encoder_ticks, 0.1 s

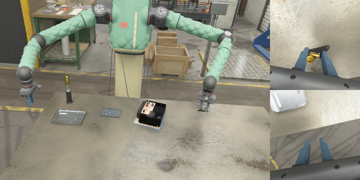R joints 50 58 -52 82 -110 89 -73, 821 -569 171, 0 1 -100, 100 0 0, 24. L joints 57 74 -78 100 76 -72 -4, 672 573 114, 0 1 -100, -51 -86 -1, 32. Torso joints 795. Base. Camera 2036 102 1041, -86 -1 -51, -4 100 5
2617,2708,1457,2980,798,3064,1222,24,2691,2893,1163,3190,2916,1232,2008,32,795,0,0,2048

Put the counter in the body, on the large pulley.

2614,2707,1456,2978,797,3060,1221,24,2689,2858,1167,3219,2894,1216,2171,1,799,0,0,2048
